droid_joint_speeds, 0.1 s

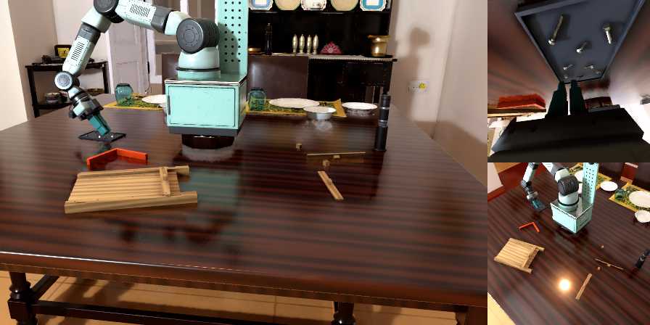R joints 107 70 25 93 -19 62 -154, 34 -388 35, 11 63 -77, -99 17 0, 11. Camera 1436 313 429, -94 -12 -33, -13 99 1

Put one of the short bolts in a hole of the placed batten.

[-0.01, 0.05, -0.01, -0.01, -0.01, -0.04, 0.01, 0.88]
